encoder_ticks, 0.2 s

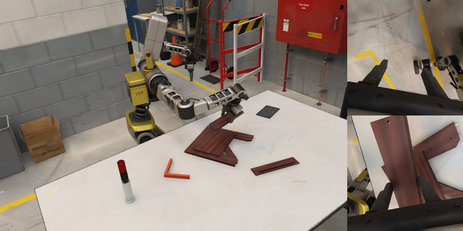R joints 74 86 -69 94 -68 97 -13, 354 -420 146, -10 38 -92, 37 -84 -39, 57. L joints 115 61 -115 114 -80 83 26, 400 271 137, 0 0 -100, -39 -92 0, 76. Torso joints 323. Base. Camera -282 -1713 982, 21 85 -49, 95 -30 -11
2887,3029,1266,3120,1279,3157,1905,57,3359,2745,742,3340,1138,2994,2347,76,323,0,0,2048

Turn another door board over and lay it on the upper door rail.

2876,3047,1270,3082,1183,3185,1733,47,3358,2745,742,3340,1137,2994,2347,76,323,0,0,2048
